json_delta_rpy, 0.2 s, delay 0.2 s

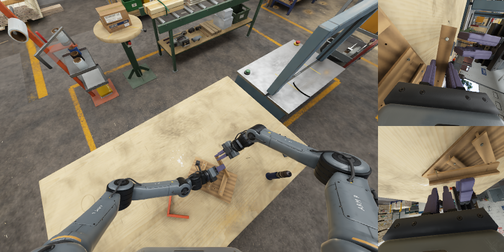R 392 -183 131, -31 63 -71, -90 -44 0, 14. L 333 -203 99, 40 -82 -41, 18 -37 91, 28. Base. Head 0 64. Camera 222 0 928, 44 0 -90, 0 -100 0

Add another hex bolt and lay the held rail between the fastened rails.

{"right": {"position": {"x": 3.3, "y": -35.5, "z": -12.1}, "rotation": {"roll": -2.8, "pitch": -1.0, "yaw": -2.2}}, "left": {"grip": 0.00}}
